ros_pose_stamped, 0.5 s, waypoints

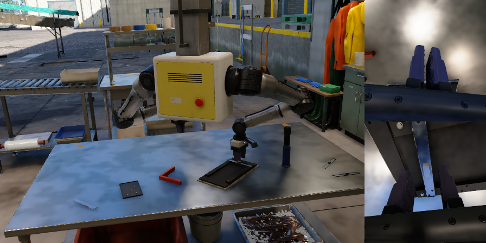R 301 -110 63, -1 0 -100, -97 24 1, 36. L 340 259 159, 0 0 -100, 86 -50 0, 8. Base. Camera -1326 -626 819, 84 44 -31, 45 -89 -5
right_pose: {position: {x: 0.3008, y: -0.1103, z: 0.0633}, orientation: {x: 0.618, y: -0.787, z: -0.004, w: 0.003}}
right_gripper: {position: 0.0362}
left_pose: {position: {x: 0.3396, y: 0.2591, z: 0.1591}, orientation: {x: 0.867, y: 0.499, z: -0.003, w: 0.001}}
left_gripper: {position: 0.0076}
base: {forward: 0.0000, left: 0.0000, turn_left: 0.000}

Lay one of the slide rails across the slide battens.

right_pose: {position: {x: 0.3008, y: -0.1103, z: 0.0899}, orientation: {x: 0.617, y: -0.787, z: -0.004, w: 0.003}}
left_pose: {position: {x: 0.3397, y: 0.2591, z: 0.1590}, orientation: {x: 0.866, y: 0.499, z: -0.003, w: 0.001}}
left_gripper: {position: 0.0088}
